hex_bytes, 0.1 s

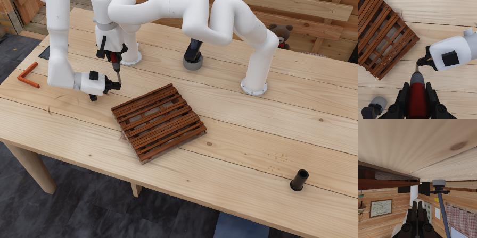R -297 1035 1017, 92 35 16, -17 0 99, 2. L -274 865 1020, 0 100 -1, -97 0 26, 32. Camera 1122, -1 78 62, 100 1 0

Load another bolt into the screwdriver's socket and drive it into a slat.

800800800800800800CF0800800800800800800FFF
